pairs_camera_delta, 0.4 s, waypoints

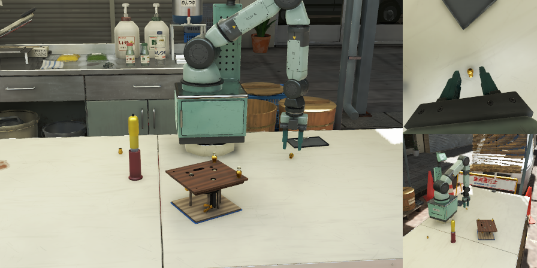R 338 44 1880, 0 94 33, 97 9 -23, 44. Camera 707, 1 -94 -33

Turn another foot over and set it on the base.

position x=+0 y=+1 z=-2 rotation rx=-12.0 ry=-1.1 rz=+3.2
